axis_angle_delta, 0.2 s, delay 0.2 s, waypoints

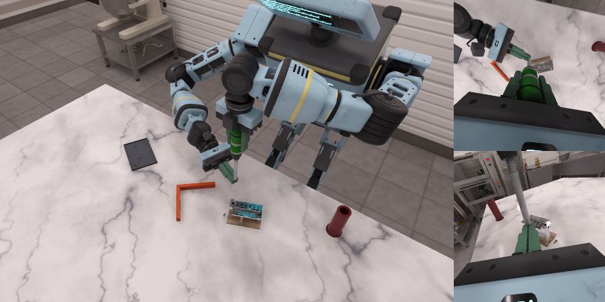R 512 -48 99, 34 93 -17, 94 -34 0, 1. L 515 -37 264, -1 -1 -100, 7 100 -1, 35. Base. Camera 990 261 798, -58 -40 -71, -58 81 1

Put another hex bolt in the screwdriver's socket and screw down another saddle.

right position: 0.2 -0.1 0.1; rotation: -0.63 -0.78 0.01 0.5; gripper: 0.0
left position: 0.0 0.0 0.2; rotation: 0.00 -0.02 -1.00 20.4; gripper: 0.0
base: 0.0 0.0 0.0
